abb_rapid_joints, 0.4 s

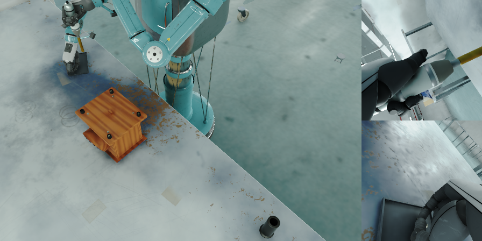R joints 20 46 -44 97 38 -39 10, 451 -243 5, 3 2 -100, 88 48 4, 0, tips 18 40 105, 19 53 107, 7 45 64. L joints 55 -2 -63 116 -18 -97 -22, 498 -30 378, 81 46 -37, -50 86 -3, 0, tips 66 -95 79, 21 -30 74, 5 -30 60. Torso joints 348. Base. Camera 798 879 1042, -40 -43 -80, -74 67 1
T_ROB_R: MoveAbsJ [20.2,46.4,-43.8,96.7,38.0,-38.8,10.1], vmax, fine, tool0;
T_ROB_R: g_MoveTo 0.0;
T_ROB_R: Set_thumb [17.9,40.4,105.5];
T_ROB_R: Set_index [19.0,53.2,107.2];
T_ROB_R: Set_middle [6.7,45.1,64.2];
T_ROB_L: MoveAbsJ [55.2,-1.8,-62.8,115.7,-18.0,-97.0,-22.3], vmax, fine, tool0;
T_ROB_L: g_MoveTo 0.0;
T_ROB_L: Set_thumb [66.1,-95.2,79.0];
T_ROB_L: Set_index [20.8,-30.0,73.7];
T_ROB_L: Set_middle [4.7,-29.5,60.3];
Set_torso [347.8];
Set_base [0.0,0.0,0.0];

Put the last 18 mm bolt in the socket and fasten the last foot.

T_ROB_R: MoveAbsJ [20.3,46.9,-43.5,97.6,38.1,-39.5,10.4], vmax, fine, tool0;
T_ROB_R: Set_thumb [19.0,45.4,103.0];
T_ROB_R: Set_index [20.0,48.6,104.7];
T_ROB_R: Set_middle [6.7,45.2,63.5];
T_ROB_L: MoveAbsJ [55.2,-1.9,-62.6,115.7,-17.8,-97.2,-22.3], vmax, fine, tool0;
T_ROB_L: Set_thumb [64.5,-95.8,79.3];
T_ROB_L: Set_index [21.3,-30.0,66.3];
T_ROB_L: Set_middle [5.2,-34.8,56.7];
Set_base [0.0,-0.1,0.0];
